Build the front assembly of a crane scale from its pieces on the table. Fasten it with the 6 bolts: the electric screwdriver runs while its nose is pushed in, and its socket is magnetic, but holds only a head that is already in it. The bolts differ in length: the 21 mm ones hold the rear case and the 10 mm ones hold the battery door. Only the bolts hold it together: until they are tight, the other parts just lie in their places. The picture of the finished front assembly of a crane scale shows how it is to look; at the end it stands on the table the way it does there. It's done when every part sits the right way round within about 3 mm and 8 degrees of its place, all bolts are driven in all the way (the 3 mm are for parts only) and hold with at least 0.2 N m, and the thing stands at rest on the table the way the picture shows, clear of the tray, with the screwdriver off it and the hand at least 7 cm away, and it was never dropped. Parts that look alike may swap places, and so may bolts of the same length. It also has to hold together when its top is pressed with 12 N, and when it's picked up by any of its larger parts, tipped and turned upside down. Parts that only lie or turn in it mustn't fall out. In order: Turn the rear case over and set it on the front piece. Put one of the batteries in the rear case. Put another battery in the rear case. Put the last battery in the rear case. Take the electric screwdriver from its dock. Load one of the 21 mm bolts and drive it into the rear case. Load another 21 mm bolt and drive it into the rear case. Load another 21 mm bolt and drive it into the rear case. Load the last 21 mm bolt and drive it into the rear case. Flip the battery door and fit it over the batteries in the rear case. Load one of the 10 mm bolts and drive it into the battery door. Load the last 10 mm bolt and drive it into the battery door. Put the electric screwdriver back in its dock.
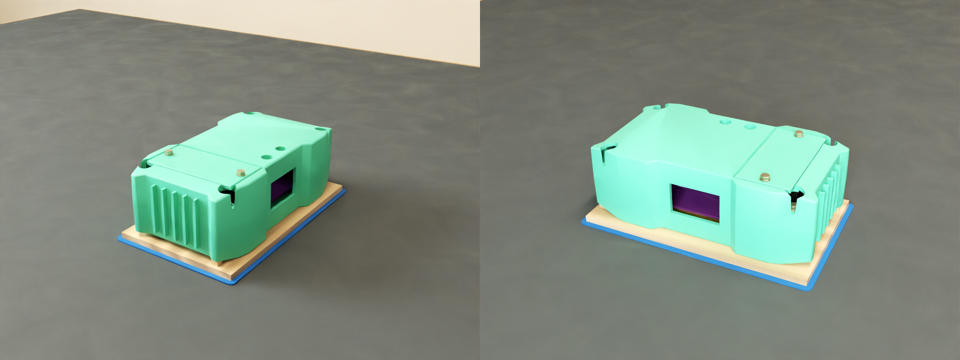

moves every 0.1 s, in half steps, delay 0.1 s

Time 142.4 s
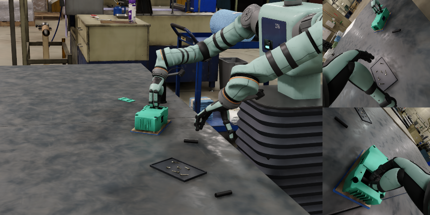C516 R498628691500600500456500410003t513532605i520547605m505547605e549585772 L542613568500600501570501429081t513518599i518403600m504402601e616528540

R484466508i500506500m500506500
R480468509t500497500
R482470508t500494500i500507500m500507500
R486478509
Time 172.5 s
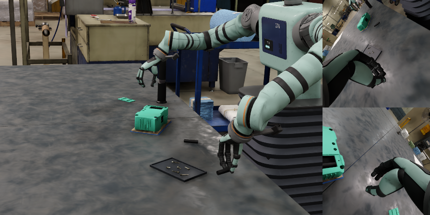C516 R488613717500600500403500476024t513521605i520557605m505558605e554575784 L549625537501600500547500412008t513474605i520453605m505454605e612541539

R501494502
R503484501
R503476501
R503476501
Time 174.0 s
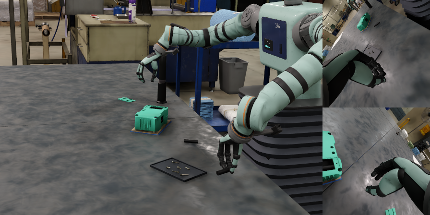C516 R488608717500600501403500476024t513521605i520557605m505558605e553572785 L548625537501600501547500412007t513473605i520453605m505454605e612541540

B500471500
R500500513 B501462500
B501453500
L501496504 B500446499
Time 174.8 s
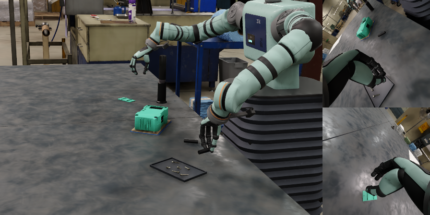C516 R478608757500600500403500476024t513521605i520557605m505558605e544572822 L538625577501600500547500412008t513474605i520453605m505454605e602541576

B501435500
B500439499
B500444499
B501451500
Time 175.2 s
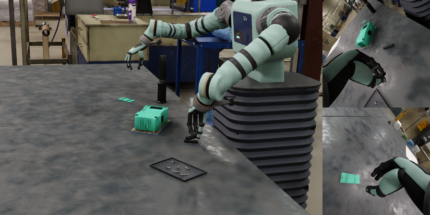C516 R471608785500600500403500476024t513521605i520557605m505558605e536572849 L530625605501600500547500412008t513474605i520453605m505454605e595541603

B501459500
B500468500
B500478500
B500489500
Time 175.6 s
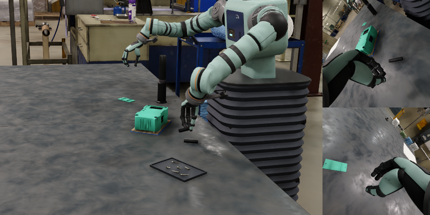C516 R466608802500600500403500476024t513521605i520557605m505558605e532572867 L526625621501600500547500412008t513474605i520453605m505454605e590541621

hold
hold
hold
hold
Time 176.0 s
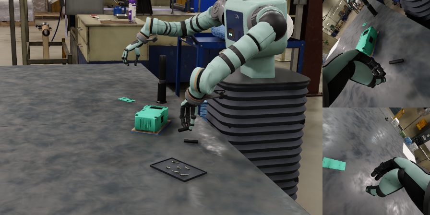C516 R466608802500600501403500476024t513521605i520557605m505558605e531572870 L526625622501600501547500412008t513474605i520453605m505454605e589541624

hold
hold
hold
hold
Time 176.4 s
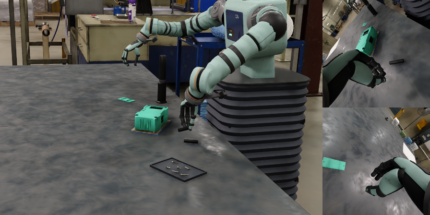C516 R466608803500600500403500476024t513521605i520557605m505558605e531572870 L526625622501600500547500412008t513474605i520453605m505454605e589541624

hold
hold
hold
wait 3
L498496513501504497500
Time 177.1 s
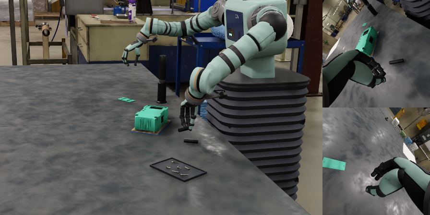C516 R466608802500600500403500476024t513521605i520557605m505558605e531572870 L526625622501600500547500412008t513474605i520453605m505454605e589541624

L491492530501510496500
L481488550502516493500
L474486568505522490500
L468486582506528487500
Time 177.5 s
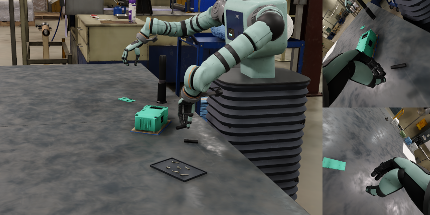C516 R466608802500600500403500476024t513521605i520557605m505558605e531572870 L523624628504600501541499409007t513474605i520453605m505454605e586541625

L466484589506532485500
L465484593503532484500
L465486593501532485500
L466488595501532485500
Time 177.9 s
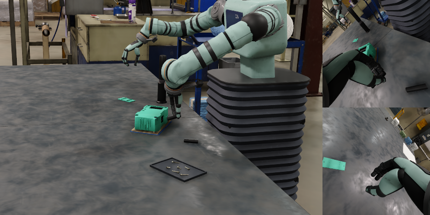C516 R466608802500600500403500476024t513521605i520557605m505558605e531572870 L516621647516599503519500402007t513473605i520453605m505454605e573542629

L466490595501530485500
L466494595501530485500
L467496593499532485500
L468498588499530485500
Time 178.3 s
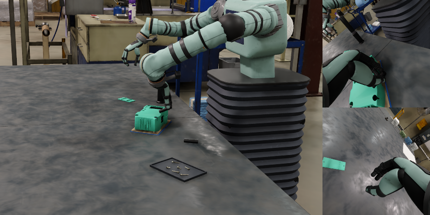C516 R466608802500600500403500476024t513521605i520557605m505558605e531572870 L508620668528596498494500400007t513473605i520453605m505454605e556544638

L467500580498526488500
L474502563498520492500
L485502543498516494500
L495502523
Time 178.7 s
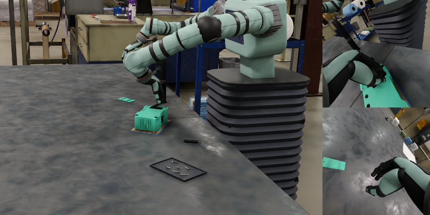C516 R466608803500600500403500476024t513521605i520557605m505558605e531572870 L501620685536593491474500403007t513473605i520453605m505454605e541548654

L500500506500502500500
hold
hold
hold
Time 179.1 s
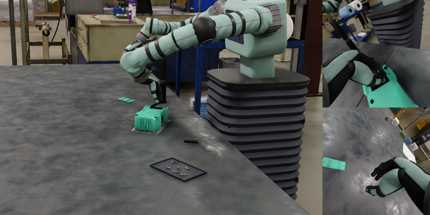C516 R466608803500600500403500476024t513521605i520557605m505558605e531572870 L500621688537592489471500404007t513473605i520453605m505454605e538549658

hold
hold
hold
Lt500492498
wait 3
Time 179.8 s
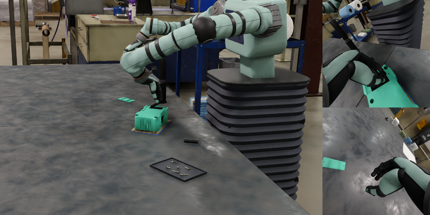C516 R466608803500600500403500476024t513521605i520557605m505558605e531572870 L500621687537592489471500404007t513473605i520453605m505454605e538549658

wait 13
Li499504498
hold
hold
Li499504499
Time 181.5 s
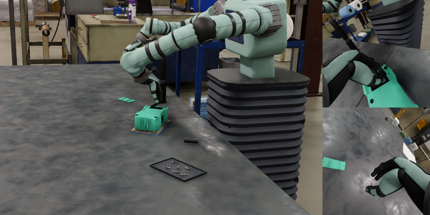C516 R466608803500600500403500476024t513521605i520557605m505558605e531572870 L500621687537592489471500404006t512473605i520454605m505454605e538549658

hold
hold
L505502503
L506512504502504499500
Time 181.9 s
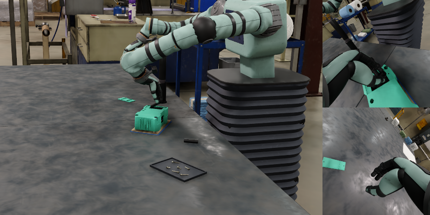C516 R466608803500600500403500476024t513521605i520557605m505558605e531572870 L500621687537592489471500404006t512473605i520454605m505454605e538549658

L504518507
L504520505
L503516503
L499510503
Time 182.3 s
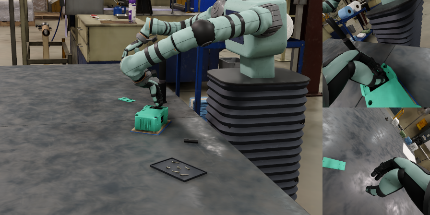C516 R466608803500600500403500476024t513521605i520557605m505558605e531572870 L500625689537592489469501405006t512473605i520454605m505454605e538552659

L496504501
Lt501492498
hold
hold
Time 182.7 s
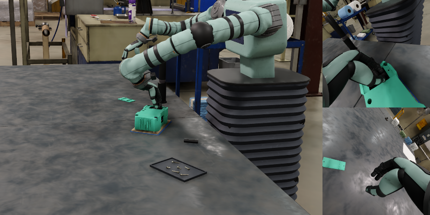C516 R466608803500600500403500476024t513521605i520557605m505558605e531572870 L500627689537592489469501405006t512473605i520454605m505454605e537554661

Lt500495499i500501500
Lt500497499
hold
hold
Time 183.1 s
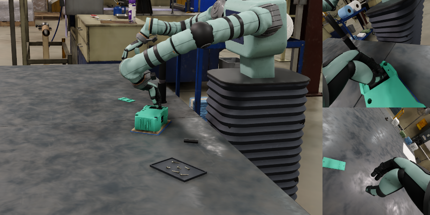C516 R466608803500600500403500476024t513521605i520557605m505558605e531572870 L499627689537592489469501405000t513466604i519457605m505457604e537553661

hold
Lt500499500i500499500m500499501
Lt500504500i501495500m500495501
Lt500508501i501492501m500491501
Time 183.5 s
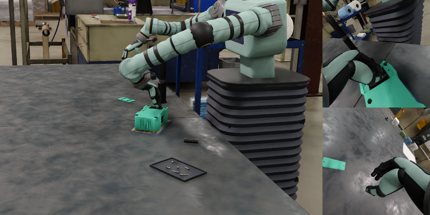C516 R466608803500600500403500476024t513521605i520557605m505558605e531572870 L499627689537592489469501405000t513466603i519456605m505457604e537553661

Li500492501m500492501
hold
Li500498500
hold
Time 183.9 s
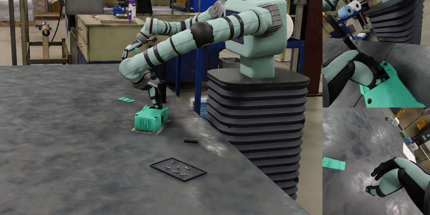C516 R466608803500600500403500476024t513521605i520557605m505558605e531572870 L499627689537592489469501405012t513473604i520448606m505448605e537553661

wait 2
L504494499
L504488499
L503484501i500501500m500501500
L504488501502502508500
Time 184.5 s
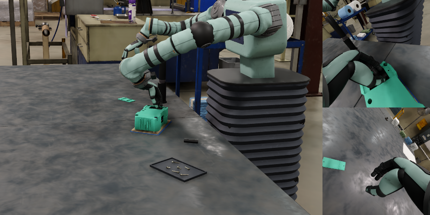C516 R466608803500600500403500476024t513521605i520557605m505558605e531572870 L500626689537592489469501405013t513473604i520447605m505448606e537553661

L508494498506502517500t500498500i500502500m500502500
L509496495508500525500t500497499i500502499m500502499e525484460
L509496495510500530500t500492498i499504499m500504498
L509496495511500532500t501488496i499506498m500506497
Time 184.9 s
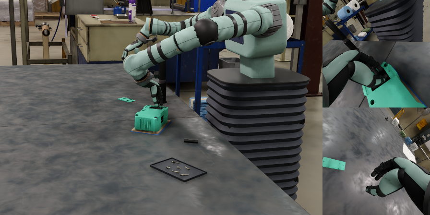C516 R466608803500600500403500476024t513521605i520557605m505558605e531572870 L500625689526596492468501405010t513472604i520449605m505450605e541550654

L509498495510500530500t501488496i499506498
L505502496507498523500
L499508498505498515500t500494498i499503499m500503499
L498512501502500508500i499504499
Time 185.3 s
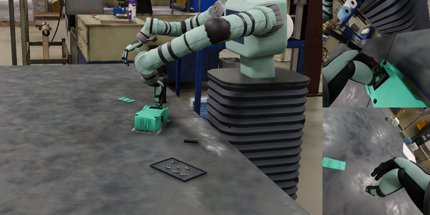C516 R466608803500600500403500476024t513521605i520557605m505558605e531572870 L500625688504600498469500405000t514462601i519454604m505455603e549548645

L497508503t501494498m500503499
L497504503i500505499
L494504502t500497499i500503499m500501500
L492504502t500499500
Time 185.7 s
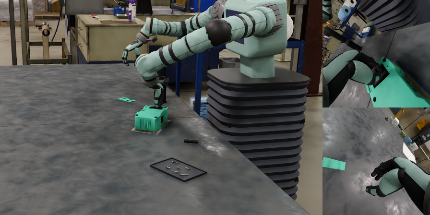C516 R466608803500600500403500476024t513521605i520557605m505558605e531572870 L499627688501600499469500405000t514461601i519454604m505456603e549550645

L492504502t499502501i500501500m500499501
Lt500502501m500499501
L504496501t500499500i500501500m500500501
Lt500497499i499502499m500502500
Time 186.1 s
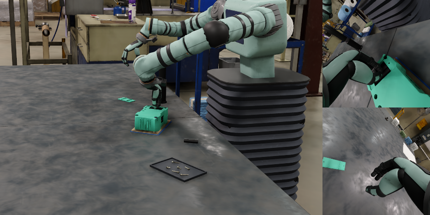C516 R466608803500600500403500476024t513521605i520557605m505558605e531572870 L497628689501600500469500405000t513462602i520455604m505456603e548551647

Lt500496499i499503499
Lt500496499i499503499m500503499
Lt501495498i500504499
Lt499508502i501497501m500496501
Lt499508503
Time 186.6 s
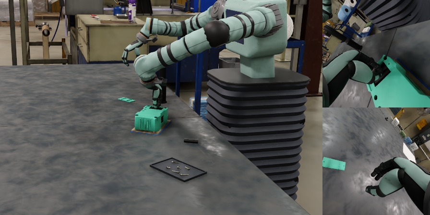C516 R466608803500600500403500476024t513521605i520557605m505558605e531572870 L498628689501600499469500405000t513460602i519456604m505457604e548550646

hold
hold
L500498500
L497498499t501501500
